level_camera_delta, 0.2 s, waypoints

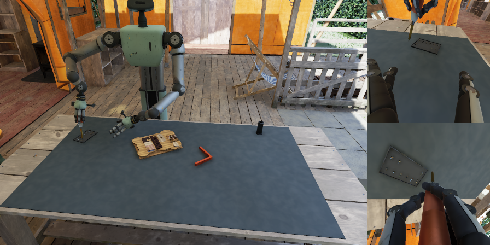R -724 830 1404, -12 93 -35, 29 -31 -91, 27, tips 0 -14 143, 23 -5 146, 0 31 146, -23 0 145. L -495 899 1434, -91 42 7, 8 0 100, 126, tips 0 76 145, 23 -102 130, 0 -74 147, -23 -102 129. Base. Camera 987, 0 52 86, 100 0 0

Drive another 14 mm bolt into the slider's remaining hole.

R496485483520464510485t500521489i500500499m500467488r500498500 L500500500t500500500i500498498m500500500 B500500500
